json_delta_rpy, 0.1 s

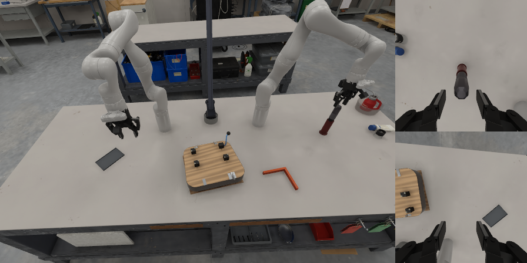R 441 -400 336, 0 0 -100, 9 -100 0, 56. L 185 722 244, 1 2 -100, 28 -96 -2, 56. Camera 1043 -77 929, -71 -2 -71, 2 100 -5

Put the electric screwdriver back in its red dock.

{"left": {"position": {"x": -0.1, "y": 0.3, "z": 10.4}}}
